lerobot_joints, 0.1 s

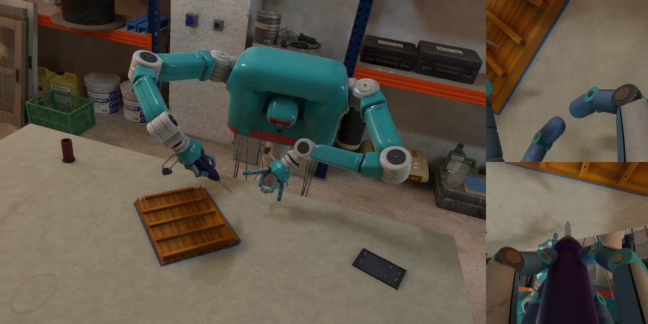R joints 88 58 -90 81 -37 79 24, 454 -189 211, -41 51 -76, -91 -21 35, 29, tips 0 -20 122, 21 0 122, 0 22 122, -21 0 122. L joints 65 36 -87 129 -150 56 -36, 316 -20 82, 27 -60 -76, -91 -42 1, 11, tips 0 13 111, 95 0 110, 0 -12 111, -96 0 109. Torso joints 425. Base. Camera 1486 69 915, -84 -12 -53, -21 97 12
{"right_j1.pos": 88.2, "right_j2.pos": 58.0, "right_j3.pos": -90.3, "right_j4.pos": 81.5, "right_j5.pos": -37.3, "right_j6.pos": 78.9, "right_j7.pos": 23.7, "right_grip.pos": 23, "right_thumb_x.pos": 0.0, "right_thumb_y.pos": -20.4, "right_thumb_z.pos": 122.5, "right_index_x.pos": 21.1, "right_index_y.pos": 0.0, "right_index_z.pos": 122.4, "right_middle_x.pos": 0.0, "right_middle_y.pos": 21.8, "right_middle_z.pos": 121.8, "right_ring_x.pos": -20.9, "right_ring_y.pos": 0.0, "right_ring_z.pos": 122.3, "left_j1.pos": 65.1, "left_j2.pos": 36.4, "left_j3.pos": -87.0, "left_j4.pos": 129.2, "left_j5.pos": -150.0, "left_j6.pos": 55.9, "left_j7.pos": -36.2, "left_grip.pos": 9, "left_thumb_x.pos": 0.0, "left_thumb_y.pos": 12.5, "left_thumb_z.pos": 110.9, "left_index_x.pos": 94.6, "left_index_y.pos": 0.0, "left_index_z.pos": 110.1, "left_middle_x.pos": 0.0, "left_middle_y.pos": -11.8, "left_middle_z.pos": 110.6, "left_ring_x.pos": -95.7, "left_ring_y.pos": 0.0, "left_ring_z.pos": 108.8, "t1.pos": 424.8, "forward.pos": 0.0, "left.pos": 0.0, "turn_left.pos": 0.0}

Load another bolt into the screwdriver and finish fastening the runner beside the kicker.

{"right_j1.pos": 92.7, "right_j2.pos": 63.2, "right_j3.pos": -93.7, "right_j4.pos": 84.8, "right_j5.pos": -45.7, "right_j6.pos": 78.5, "right_j7.pos": 20.9, "right_grip.pos": 11, "right_thumb_x.pos": 1.0, "right_thumb_y.pos": 3.6, "right_thumb_z.pos": 107.5, "right_index_x.pos": -12.9, "right_index_y.pos": -4.0, "right_index_z.pos": 99.4, "right_middle_x.pos": 6.0, "right_middle_y.pos": -7.2, "right_middle_z.pos": 103.9, "right_ring_x.pos": 9.1, "right_ring_y.pos": -5.0, "right_ring_z.pos": 103.2, "left_j1.pos": 63.6, "left_j2.pos": 41.5, "left_j3.pos": -83.6, "left_j4.pos": 132.3, "left_j5.pos": -144.8, "left_j6.pos": 56.7, "left_j7.pos": -30.9, "left_grip.pos": 0, "left_thumb_x.pos": 0.0, "left_thumb_y.pos": 7.9, "left_thumb_z.pos": 108.0, "left_index_x.pos": 89.6, "left_index_y.pos": 0.0, "left_index_z.pos": 114.1, "left_middle_x.pos": 0.0, "left_middle_y.pos": -5.4, "left_middle_z.pos": 106.9, "left_ring_x.pos": -91.3, "left_ring_y.pos": 0.0, "left_ring_z.pos": 112.4, "t1.pos": 422.4, "forward.pos": 0.3, "left.pos": 0.0, "turn_left.pos": 0.0}
